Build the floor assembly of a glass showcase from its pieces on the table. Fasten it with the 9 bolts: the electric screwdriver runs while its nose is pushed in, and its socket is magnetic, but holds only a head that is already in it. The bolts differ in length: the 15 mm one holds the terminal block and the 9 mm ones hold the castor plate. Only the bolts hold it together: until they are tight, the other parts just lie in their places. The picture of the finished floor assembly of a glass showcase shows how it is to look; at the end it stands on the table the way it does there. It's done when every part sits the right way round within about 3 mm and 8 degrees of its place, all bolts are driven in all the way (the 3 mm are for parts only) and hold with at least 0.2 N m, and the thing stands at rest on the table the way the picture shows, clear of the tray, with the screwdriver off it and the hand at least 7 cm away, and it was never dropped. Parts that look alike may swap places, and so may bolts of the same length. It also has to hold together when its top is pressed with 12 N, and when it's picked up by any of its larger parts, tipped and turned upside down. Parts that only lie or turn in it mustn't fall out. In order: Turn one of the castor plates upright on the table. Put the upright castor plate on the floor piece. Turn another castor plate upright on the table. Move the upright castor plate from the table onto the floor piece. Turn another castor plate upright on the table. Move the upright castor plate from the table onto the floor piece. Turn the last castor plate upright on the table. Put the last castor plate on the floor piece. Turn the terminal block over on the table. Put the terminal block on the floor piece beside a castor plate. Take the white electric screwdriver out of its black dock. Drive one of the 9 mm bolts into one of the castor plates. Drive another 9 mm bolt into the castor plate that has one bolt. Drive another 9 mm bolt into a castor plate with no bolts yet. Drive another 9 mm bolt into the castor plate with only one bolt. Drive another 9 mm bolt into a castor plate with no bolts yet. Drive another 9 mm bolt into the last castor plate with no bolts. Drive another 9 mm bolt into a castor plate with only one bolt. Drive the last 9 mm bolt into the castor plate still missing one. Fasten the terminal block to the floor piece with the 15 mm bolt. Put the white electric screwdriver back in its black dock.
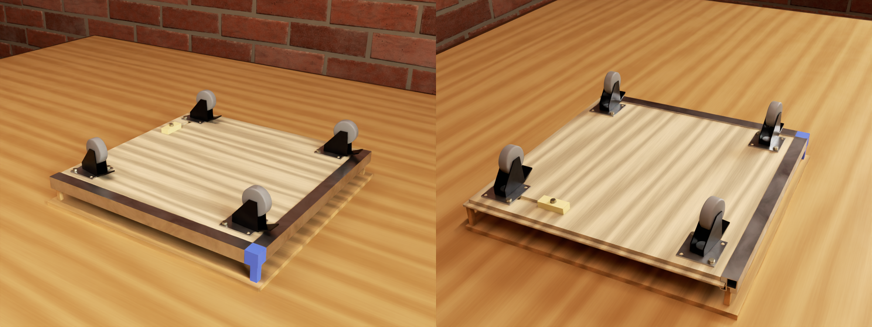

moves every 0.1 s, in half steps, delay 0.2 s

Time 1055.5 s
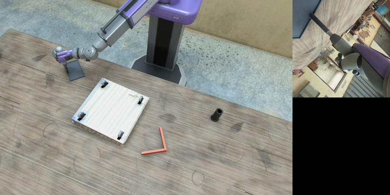C558 R382739475424504565437519425000t535565602i519532575m506529574r492526569l480527570e454718478

R499502534500530500500
R501500532502530500500t499502498
R501500530502532500500
R501502530502532500500
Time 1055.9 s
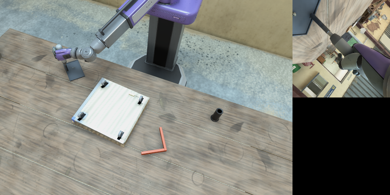C558 R383739482439505579423519440000t535565603i519532575m506529574r491526568l480527570e451718475

R501502530502532502500
R503502530502532502500
R503500530502532500500
R501500530504532500500l503500481
